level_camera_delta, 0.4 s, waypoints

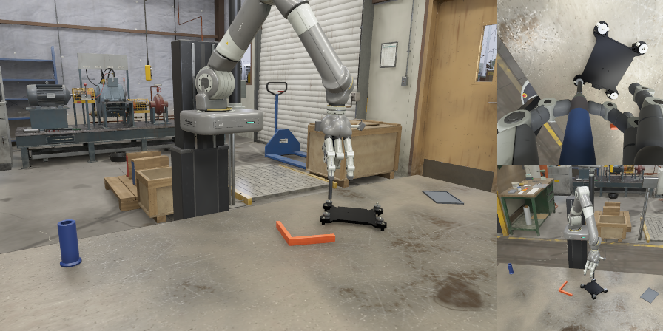R 280 271 1180, -2 100 0, 7 0 -100, 23, tips 0 -26 157, 30 94 176, 0 20 160, -30 94 176. Base. Camera 426, 0 22 98, 100 0 0

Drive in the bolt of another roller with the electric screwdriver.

R498501501500500499486t500515492m500475486r500500500 B500500500
